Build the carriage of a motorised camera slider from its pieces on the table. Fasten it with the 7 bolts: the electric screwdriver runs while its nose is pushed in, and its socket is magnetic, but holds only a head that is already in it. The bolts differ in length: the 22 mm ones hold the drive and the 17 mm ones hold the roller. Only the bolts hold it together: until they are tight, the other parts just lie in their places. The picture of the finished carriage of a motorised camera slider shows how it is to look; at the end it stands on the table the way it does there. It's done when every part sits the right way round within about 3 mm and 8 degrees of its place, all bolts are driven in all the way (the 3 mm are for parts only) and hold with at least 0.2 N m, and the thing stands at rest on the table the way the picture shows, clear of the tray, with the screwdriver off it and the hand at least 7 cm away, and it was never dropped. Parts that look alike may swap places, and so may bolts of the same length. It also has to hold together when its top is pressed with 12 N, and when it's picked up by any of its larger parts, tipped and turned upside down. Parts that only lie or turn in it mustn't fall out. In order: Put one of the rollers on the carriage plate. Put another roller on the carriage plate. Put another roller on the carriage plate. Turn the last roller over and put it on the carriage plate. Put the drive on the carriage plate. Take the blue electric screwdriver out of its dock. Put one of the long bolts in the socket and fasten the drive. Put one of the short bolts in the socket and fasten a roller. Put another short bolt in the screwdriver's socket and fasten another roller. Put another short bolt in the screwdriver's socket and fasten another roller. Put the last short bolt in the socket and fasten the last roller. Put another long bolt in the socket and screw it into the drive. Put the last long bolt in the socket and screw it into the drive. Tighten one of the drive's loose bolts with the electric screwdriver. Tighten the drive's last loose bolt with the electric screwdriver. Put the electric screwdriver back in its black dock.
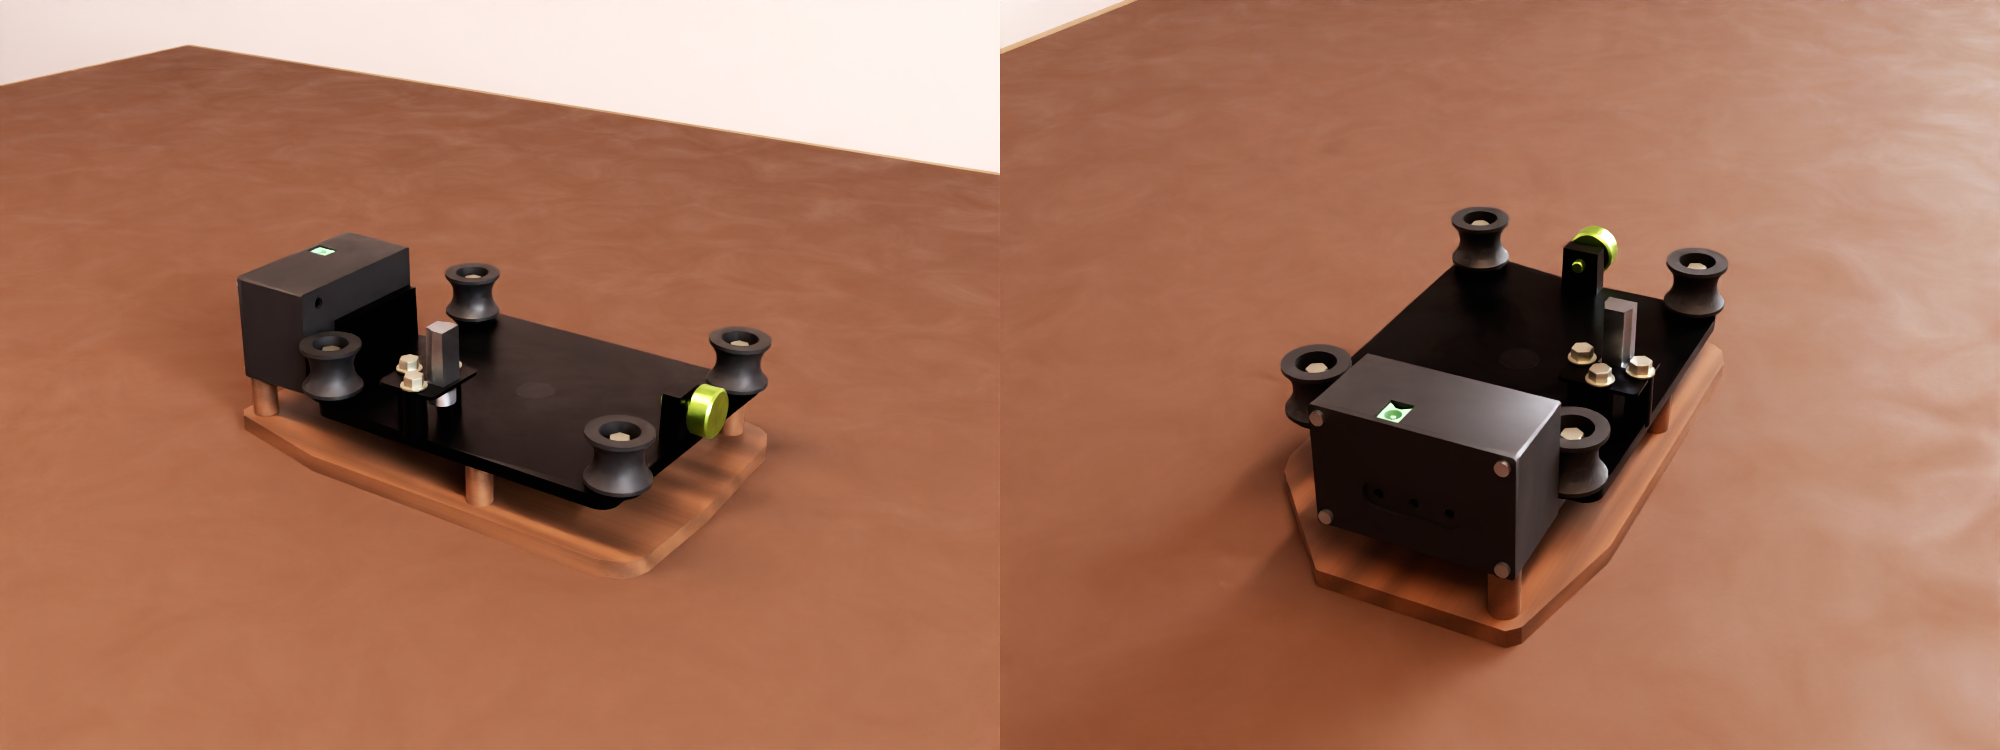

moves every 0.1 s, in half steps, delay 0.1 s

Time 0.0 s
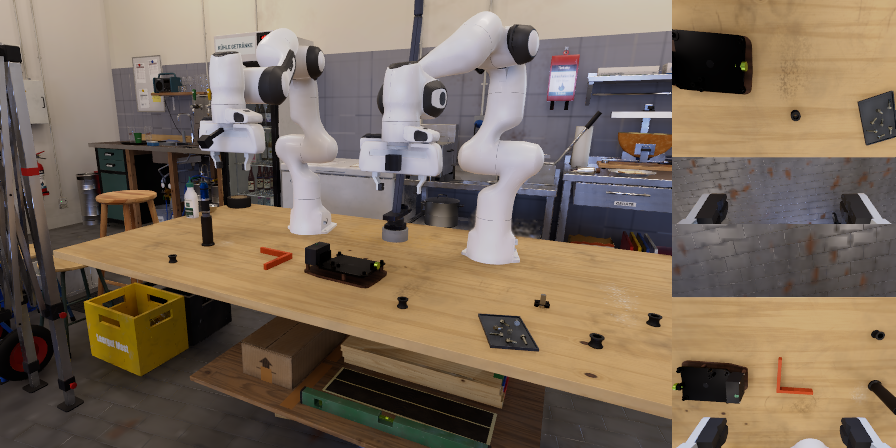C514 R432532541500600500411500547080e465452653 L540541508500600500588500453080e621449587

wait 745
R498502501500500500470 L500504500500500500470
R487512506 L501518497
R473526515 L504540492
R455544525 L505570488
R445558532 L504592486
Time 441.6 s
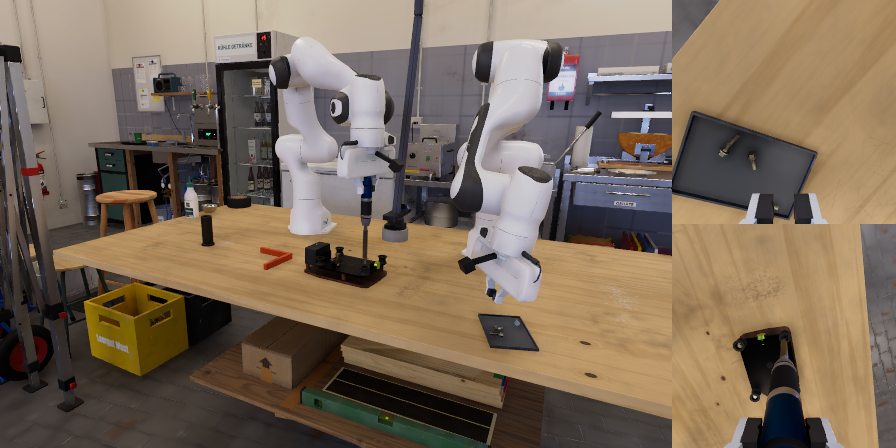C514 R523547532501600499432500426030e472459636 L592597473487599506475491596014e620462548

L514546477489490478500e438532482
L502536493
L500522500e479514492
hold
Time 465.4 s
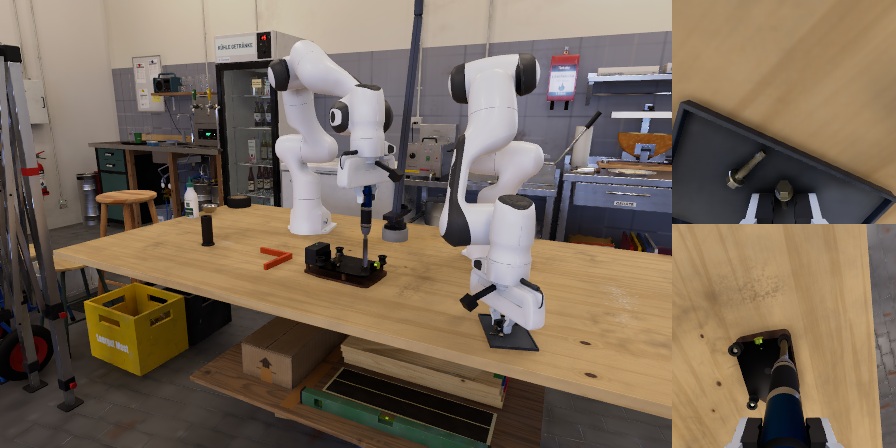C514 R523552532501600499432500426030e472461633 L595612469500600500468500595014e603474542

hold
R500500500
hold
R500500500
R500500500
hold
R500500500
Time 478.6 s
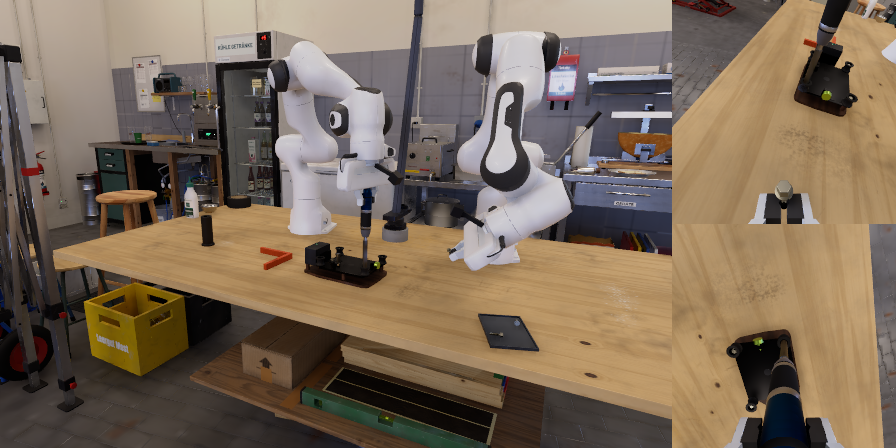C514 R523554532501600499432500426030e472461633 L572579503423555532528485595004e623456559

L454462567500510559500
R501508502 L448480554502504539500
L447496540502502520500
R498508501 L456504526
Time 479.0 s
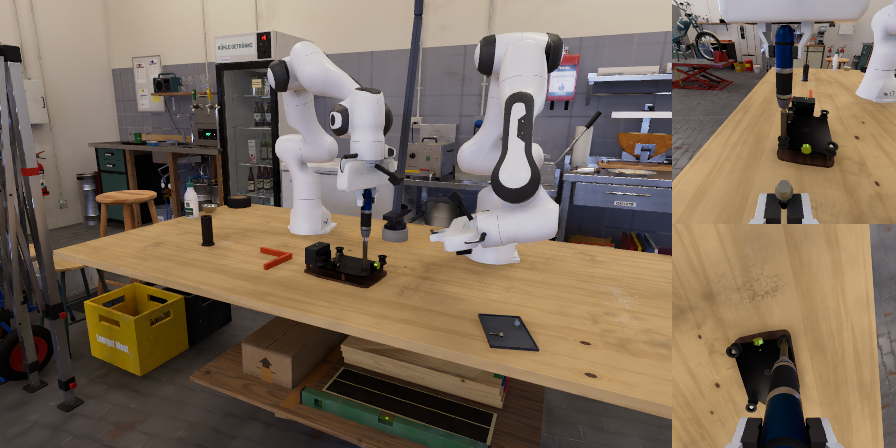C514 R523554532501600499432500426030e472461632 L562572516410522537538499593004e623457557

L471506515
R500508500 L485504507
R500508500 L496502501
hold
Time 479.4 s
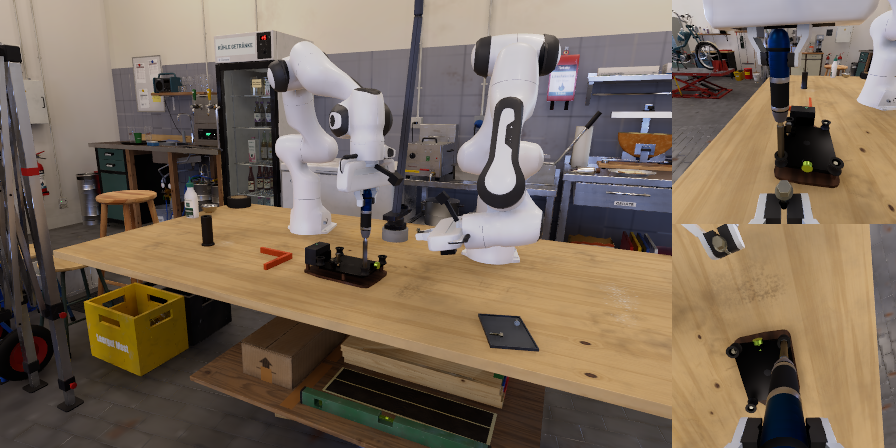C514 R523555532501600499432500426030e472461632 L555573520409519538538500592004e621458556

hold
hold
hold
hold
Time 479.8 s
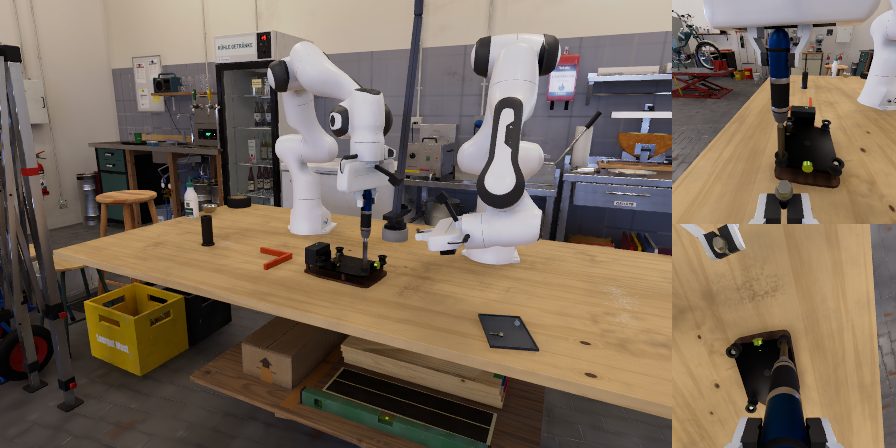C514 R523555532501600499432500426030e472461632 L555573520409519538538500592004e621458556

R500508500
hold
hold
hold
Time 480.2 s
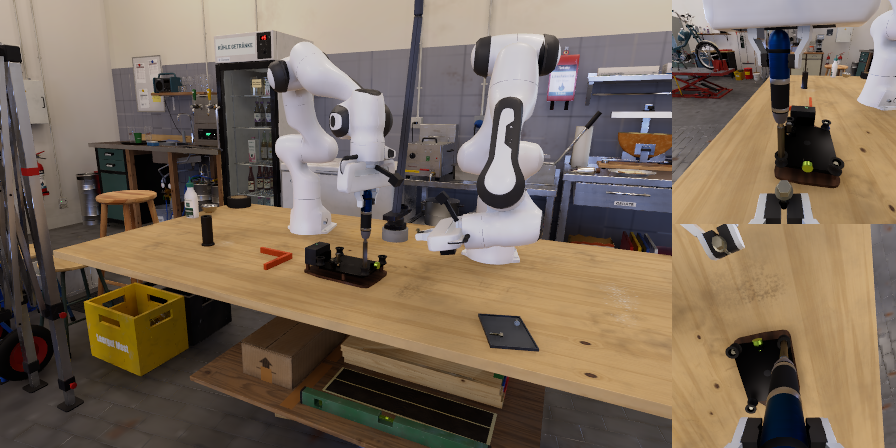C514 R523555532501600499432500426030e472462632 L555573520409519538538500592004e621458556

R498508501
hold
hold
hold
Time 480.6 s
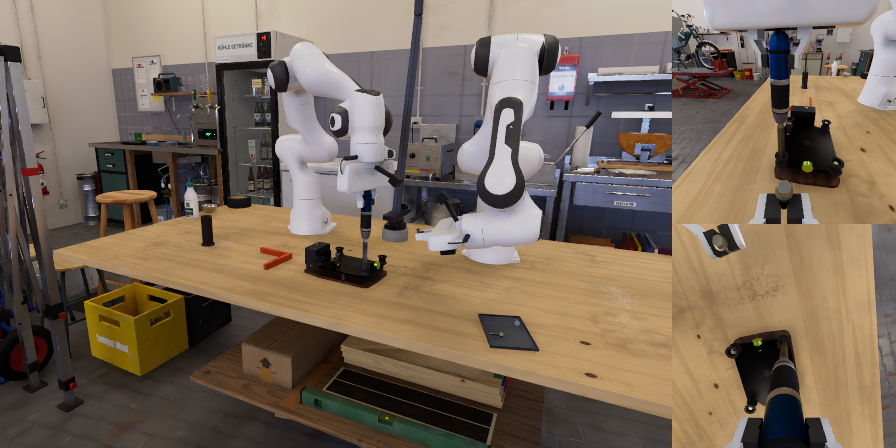C514 R523555532501600499433500426029e471462632 L555573520409519538538500592004e621458556

hold
hold
R498508501
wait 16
R498504501
R498496501500496500500
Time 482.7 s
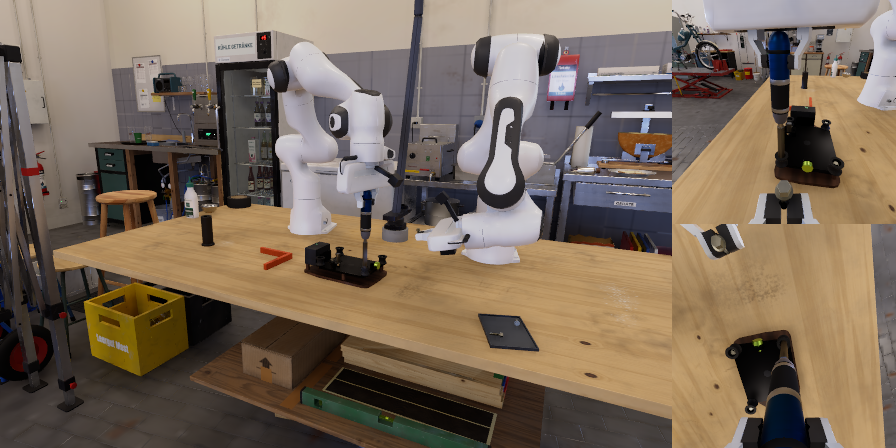C514 R523555532501600499432500426029e471462632 L555573520409519538538500592004e621458556

R500494500
R500496500
hold
R498494501
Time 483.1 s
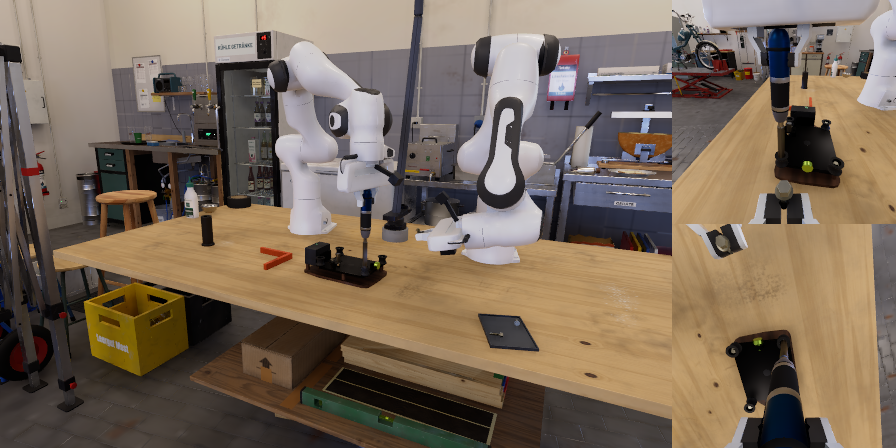C514 R523555532501600499434500425029e471461632 L555573520409519538538500592004e621458556

hold
R500492500
R502492499
R500492500
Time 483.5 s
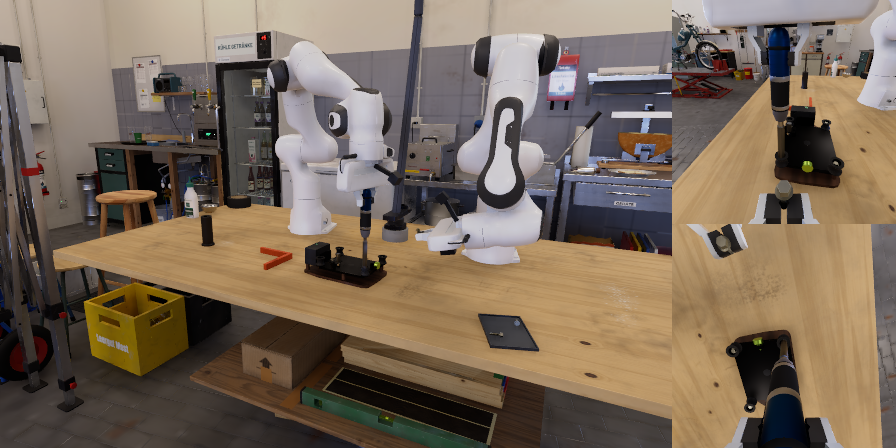C514 R522554532501600499434500425029e471461633 L555573520409519538538500592004e621458556

hold
hold
hold
hold
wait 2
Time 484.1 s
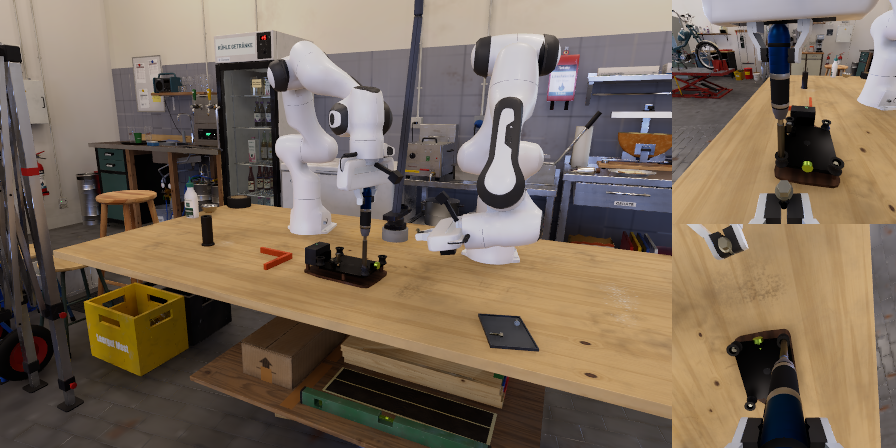C514 R522553532501600499434500425029e472461633 L555573520409519538538500592004e621458556

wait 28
R502496499
R500482500
R501462502
R504436499
R513420496
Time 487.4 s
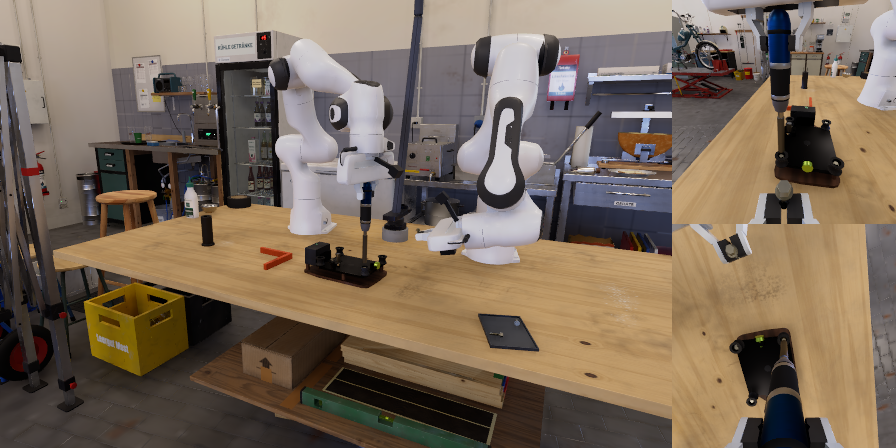C514 R522550532501600499433500425029e472460634 L555573520409519538538500592004e621458556

R532416490
R555424483
R574430475501502502500
R582434468
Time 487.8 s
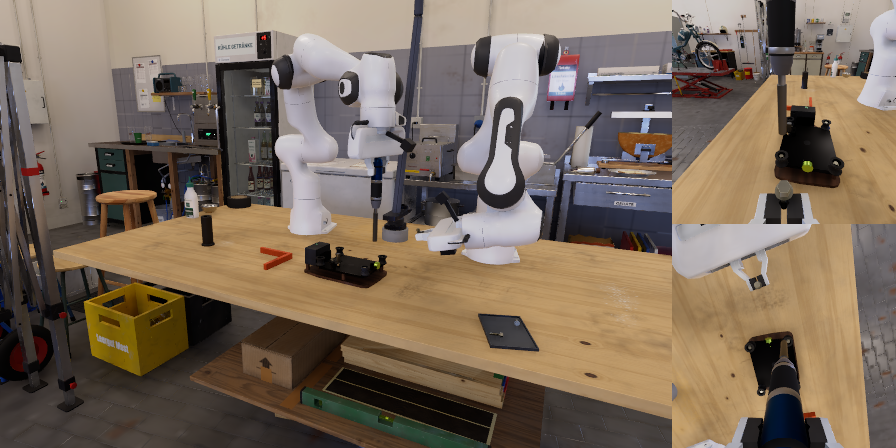C514 R531532529501600499433500425029e474459635 L555573520409519538538500592004e621458556

R586438467
R585442469
R578446473
R569454478497502499500
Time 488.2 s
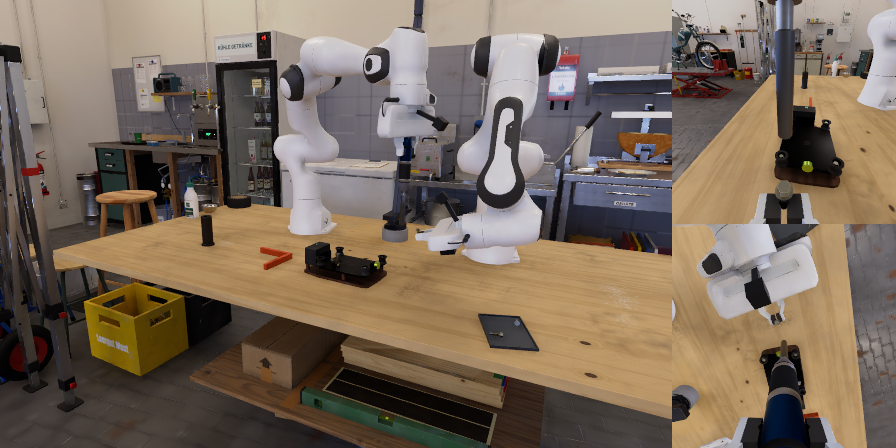C514 R548519523500600500433500426029e481467625 L555573520409519538538500592004e621458556

R545478484
R524504490500500500500
R508512493
L500500500
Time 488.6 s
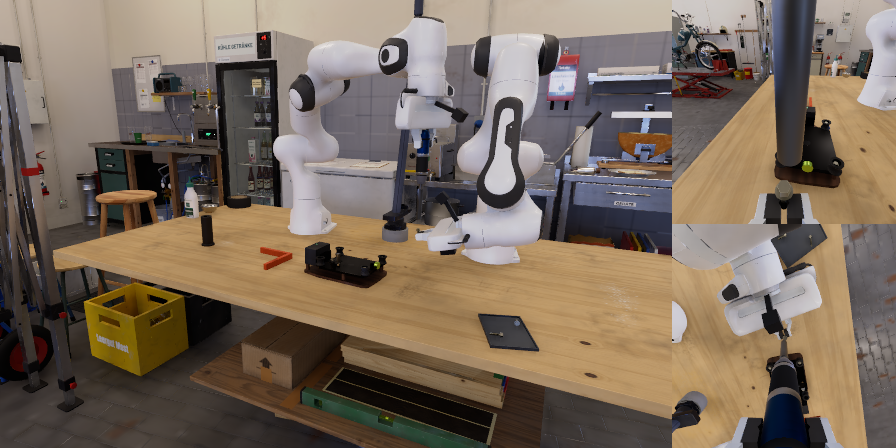C514 R556516520500600499432500426029e489475619 L555573520409519538538500592004e621458556

R500496500
hold
hold
hold
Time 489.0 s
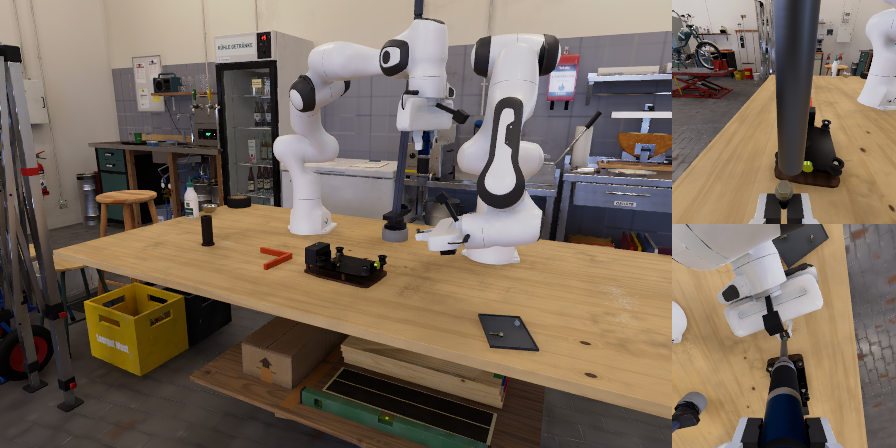C514 R557517520501600499432500426029e489475619 L555573520409519538538500592004e621458556

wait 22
R497508499
R497522497
R495528497
R496522499
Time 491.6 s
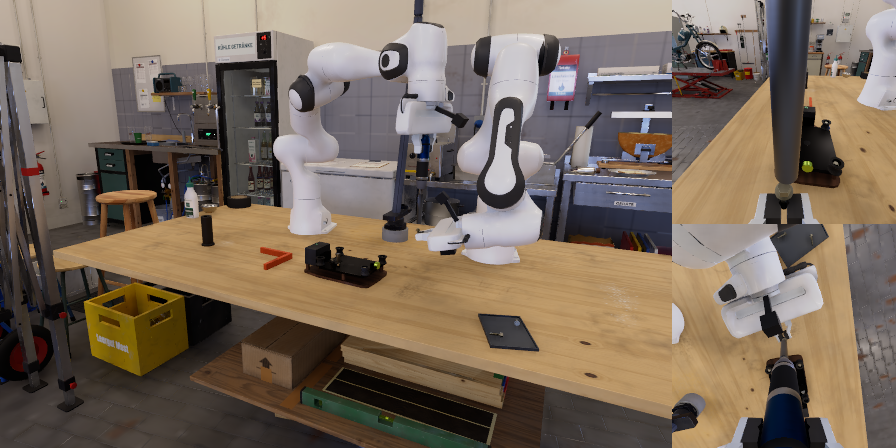C514 R556520519501600499432500426029e489475619 L555573520409519538538500592004e621458556

R498514501
R500514500
R500512500
hold
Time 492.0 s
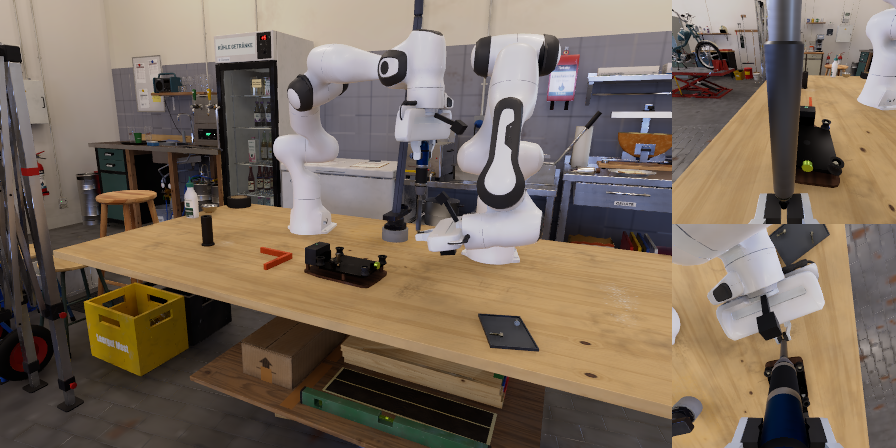C514 R556523520501600499432500426029e488475619 L555573520409519538538500592004e621458556

R500504500
hold
R500506500
R499506498
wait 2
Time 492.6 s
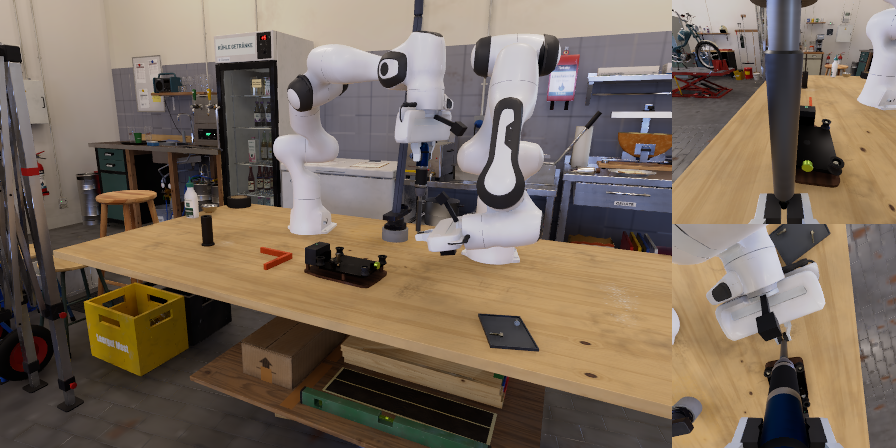C514 R556523519501600499432500426029e488475619 L555573520409519538538500592004e621458556

R500506500
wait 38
L500498500500500500514
L500498500500500500512
hold
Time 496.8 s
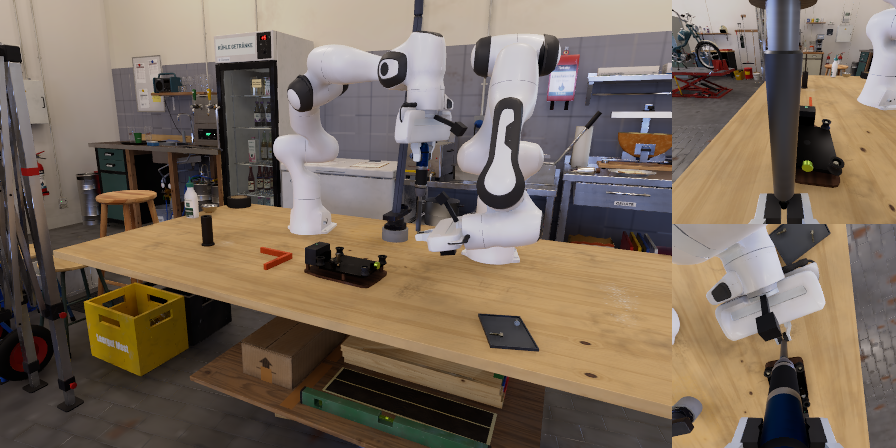C514 R556524519501600499432500426029e488475618 L555573520409519538538500592004e621458556

hold
hold
R498486501 L511498496
R495470504 L527494492
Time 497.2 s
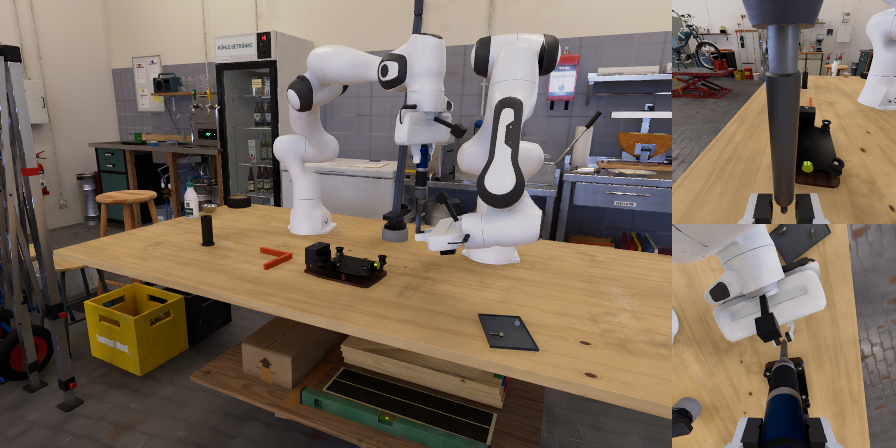C514 R556525519501600499432500426029e487475618 L555573520409519538538500592016e621458556

R473474515 L538476482487502500500
R442494529 L543454476473508500500
R418514540 L534432475454512500500
R412520547 L520420477441516500504
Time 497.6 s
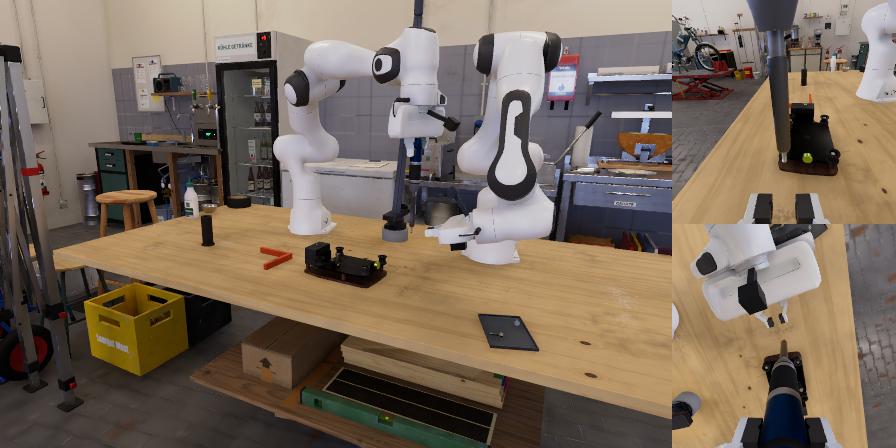C514 R550521522500600499432499426029e484470623 L562568516410523538540508591016e624455560

R412522547 L510414480437520499500
R411522545 L512418477436524497500
R411520545 L516430470436528497497
R408520546 L515442460438530496500
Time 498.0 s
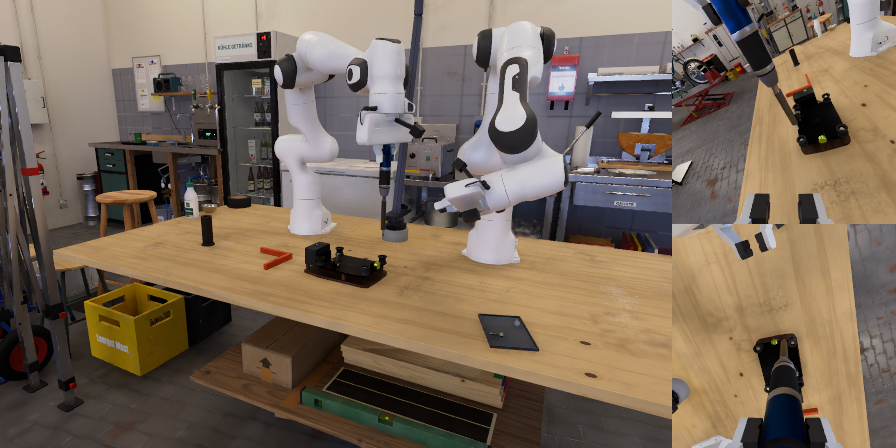C514 R532526531501600499433500426029e476458638 L566551511416540536552545573020e629449580

R408522546 L517458448441530498500
R410520547 L523468438441532498500
R412520547 L530482430444536497500
R409520545 L534492422446538494500
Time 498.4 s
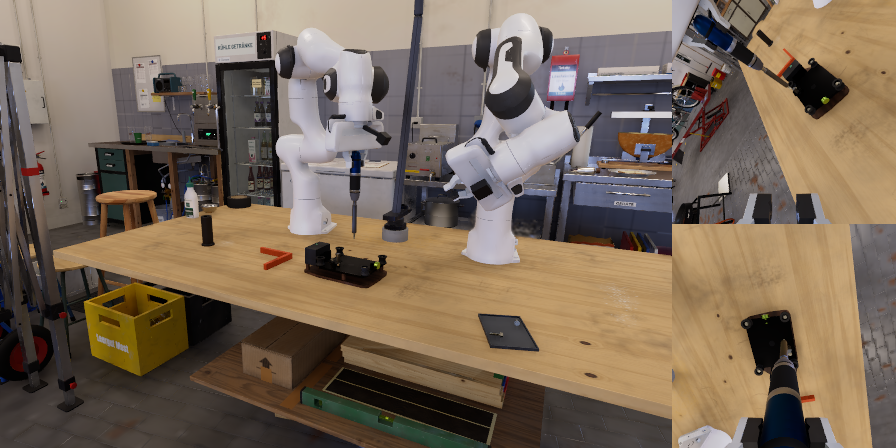C514 R513531541501600499433500426029e476452653 L570541501424557532565568533017e630448585

R413524542 L537504417448540493500
R422524537 L537506417448542493500
R446534528 L534514422451544492500
R469546516 L532520429453546492500
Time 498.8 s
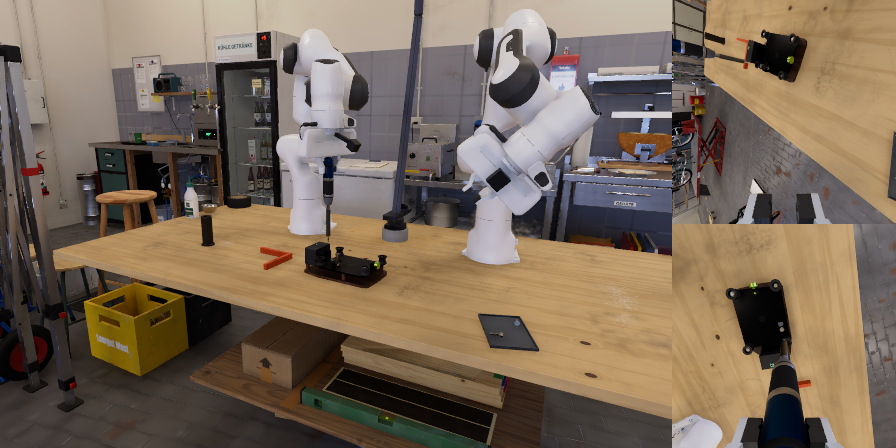C514 R495536549501600499433500426029e479449664 L578540484436572528571569484017e629449576

R492548507 L528534441455548491500
R497538503 L526546448457550490500
R500522500 L518558459461552489500
L514564464460552487500
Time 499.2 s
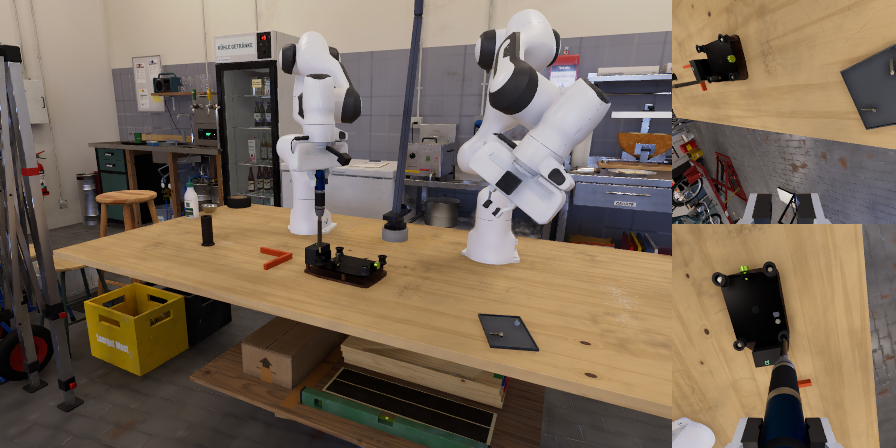C514 R491545552501600499432500426029e478449662 L584546471451584522560551439017e627452568

L511574474462554487500
L510582480466556486500
L510592486470556484500
L508594491470558484500
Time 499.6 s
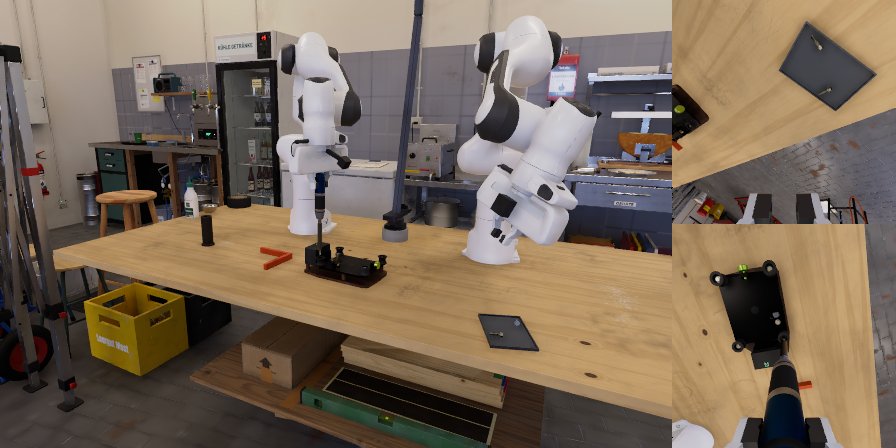C514 R491547552501600499432500426029e478449662 L587559465464592516537529412017e624455560

L506596492474558483500
L503594491477558480500
L505596490479560479500
L507598489483560478500
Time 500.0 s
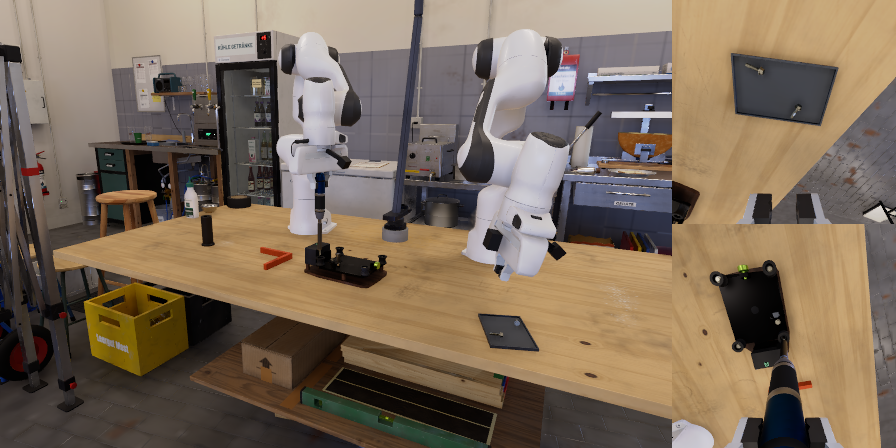C514 R491547552501600499432500426029e478449662 L589580462483598508492506401017e620461551

L506592492486550481500
L503580495491538484500
L501562497495522491500
L501548502
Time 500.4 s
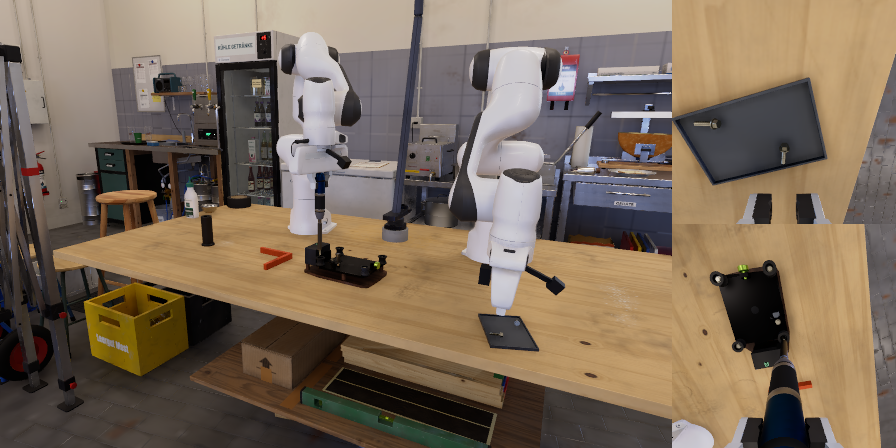C514 R491546552501600499432500426029e478449662 L590598460498600501456500410017e616469541

L503528501
hold
hold
hold
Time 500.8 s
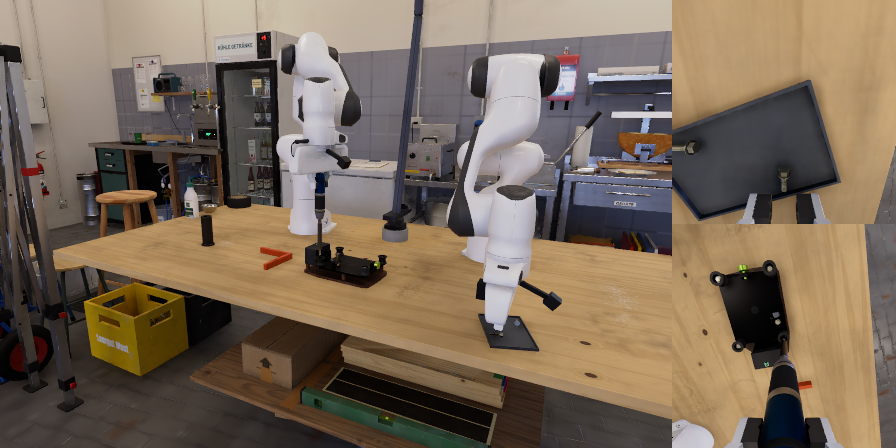C514 R491547552501600499432500426029e478449662 L590605460500600501452500412017e614472538

hold
L500500500
hold
hold
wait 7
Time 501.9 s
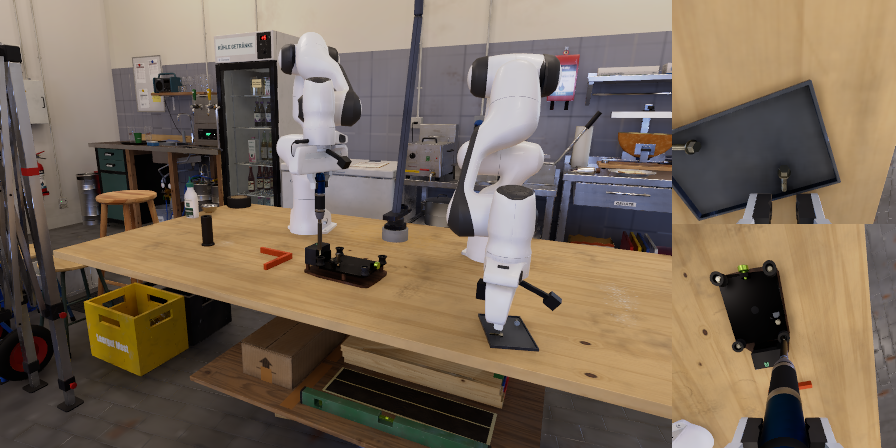C514 R491547552501600499432500426029e478449662 L590605460500600501453500412017e615472538

hold
hold
hold
hold
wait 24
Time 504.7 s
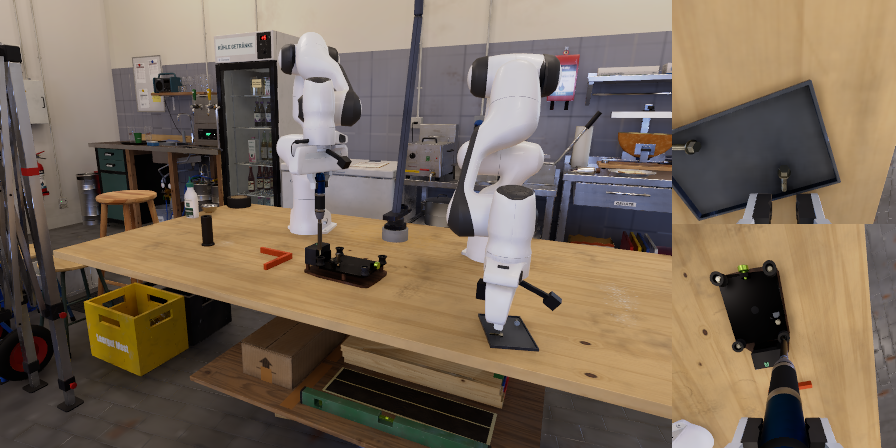C514 R491547552501600499432500426029e478449662 L590605460500600501453500412017e615472538

hold
hold
hold
hold
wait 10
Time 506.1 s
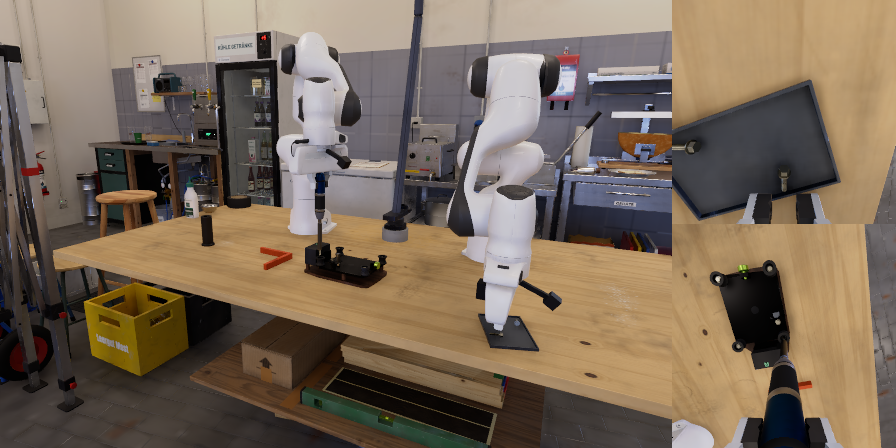C514 R491547552501600499432500426029e478449662 L590605460500600501453500412017e615472538

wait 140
R500500500 L500502500
R500504500 L498510501
R503510501 L496518501500498500500
R503514501 L497522503
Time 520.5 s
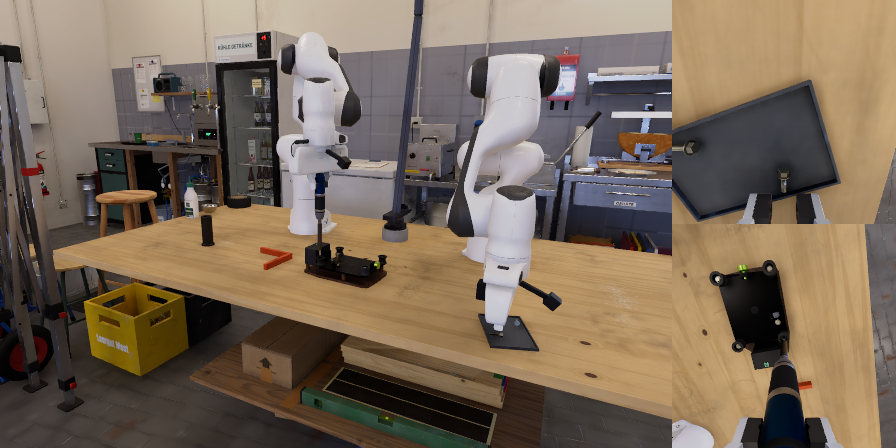C514 R491547552501600499432500426029e478449661 L590606460500600500453500412017e614473537

R502514499 L498518501
R500510500 L500512500
R500504500 L500508500
R500502500
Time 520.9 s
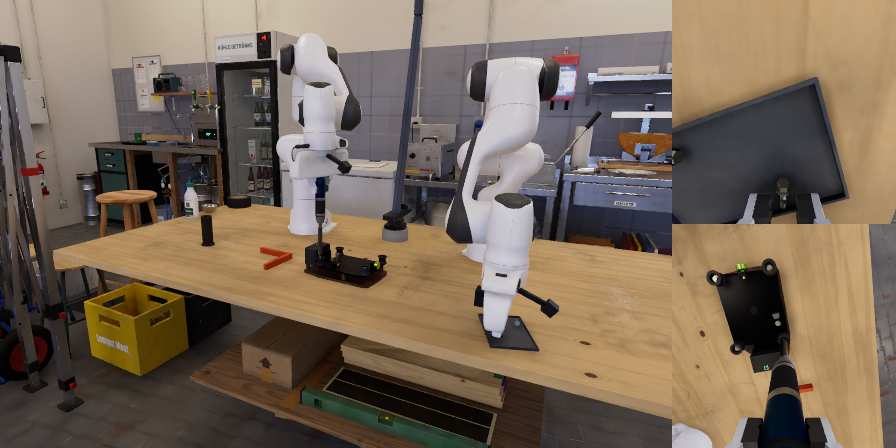C514 R491550552501600499432500426029e477450660 L589609460500600501453500411017e614475536

R500502500 L500504500
R500502500
R502502499 L500504500
hold
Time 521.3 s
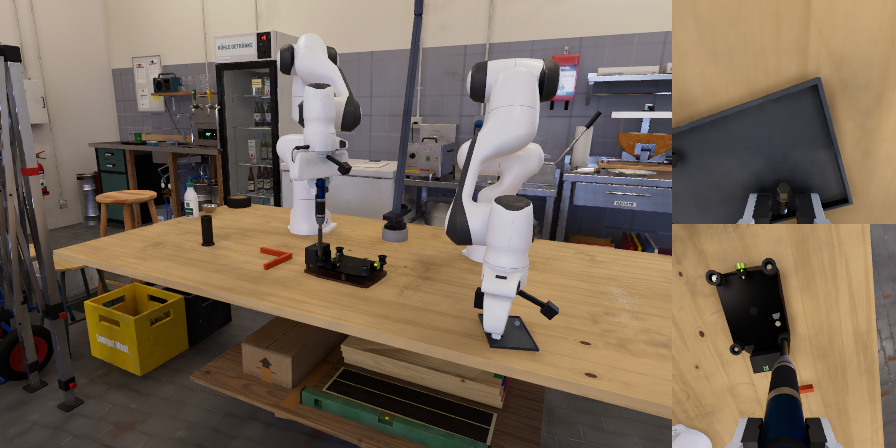C514 R491550552501600499432500426029e477450660 L589610460500600501453500411017e613475535

hold
hold
L500500500500500500483
hold
hold
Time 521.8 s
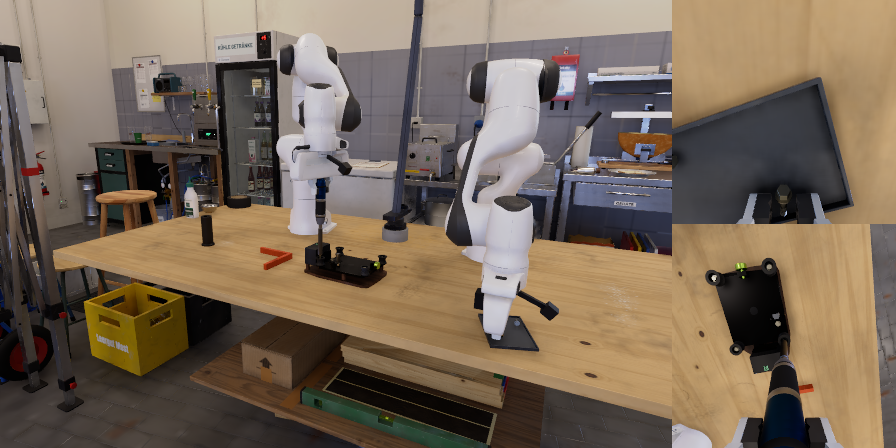C514 R491550551500600499432500426029e477450660 L589611460500600501453500411017e613476535

hold
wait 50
L501498502
R500498500 L505496503
R499496498 L507496502
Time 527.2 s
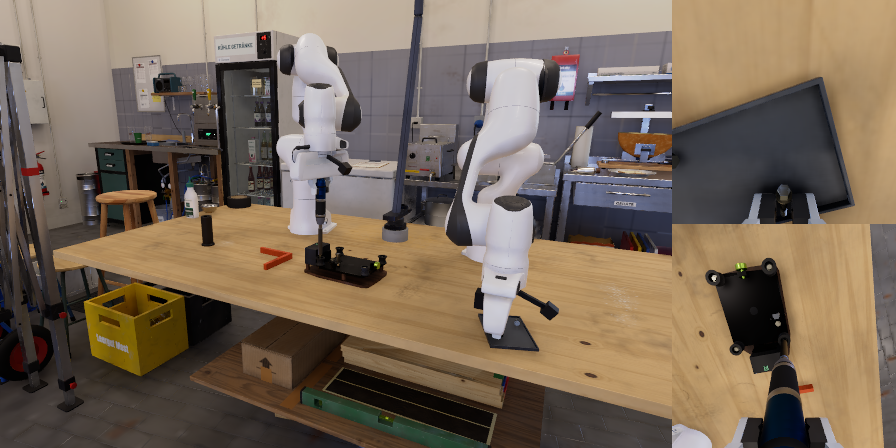C514 R491550551500600499432500426029e477450660 L589611460500600501453500411011e613476535

R501496497 L509500503
R501498497 L509502503
L506502500
L501502497500500500514
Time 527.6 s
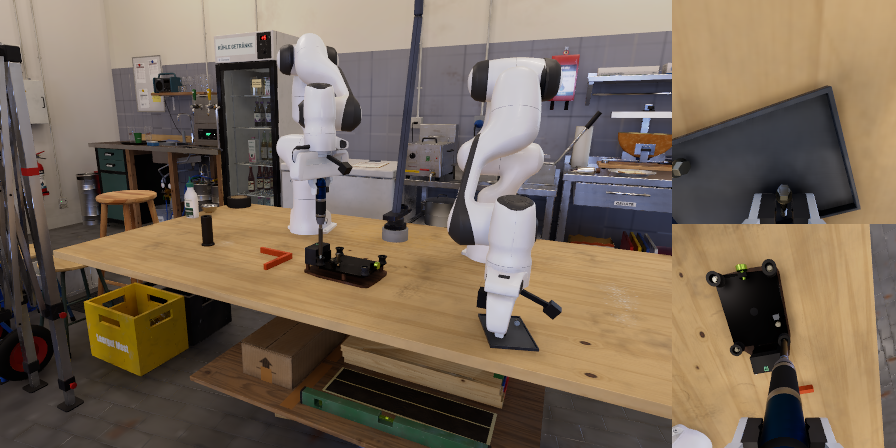C514 R491550551501600499432500426029e477450659 L591610461500600501453500411011e614475535

R500500500 L497502499500500500506
hold
hold
hold
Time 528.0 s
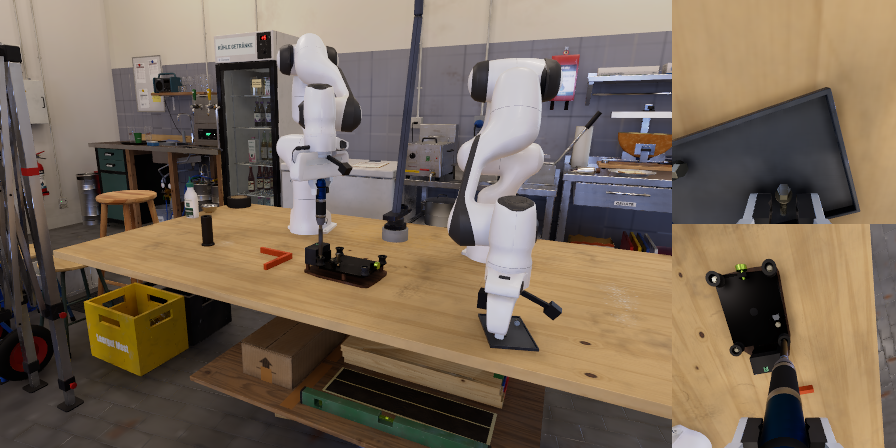C514 R491551551501600499432500426029e477450659 L591611461500600501453500411017e614475535

hold
R499500498
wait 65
R498500501
R499504503 L497500503
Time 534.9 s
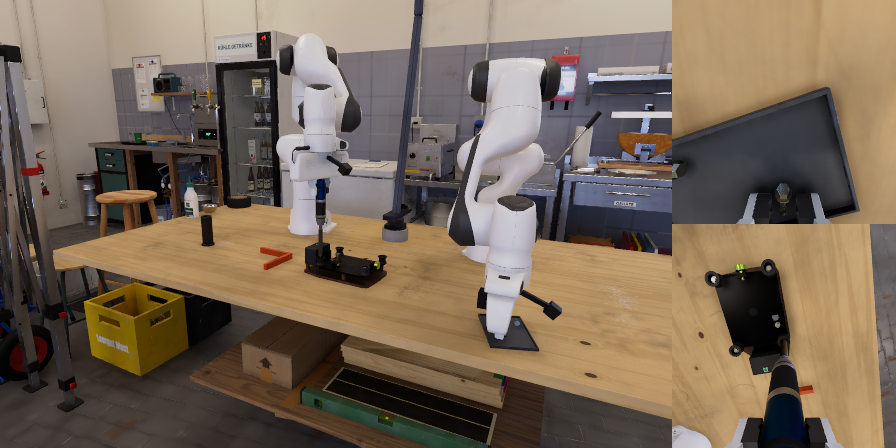C514 R491551551501600499432500426029e477450659 L591611461500600501453500411017e614475535

R497506503 L493500504
R499506503 L491502505
L494502502
R500502500 L499504503
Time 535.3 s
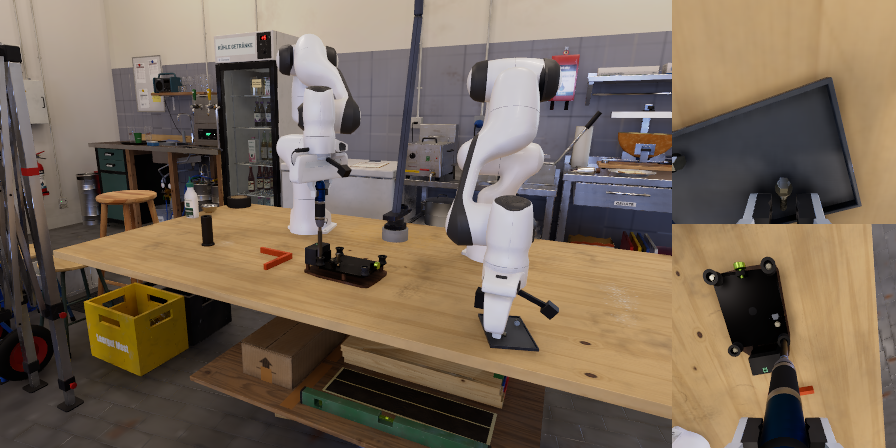C514 R491552551501600499432500426029e476450659 L590611462500600501453500411017e614475535

L500504500
R500502500
L500502500
hold
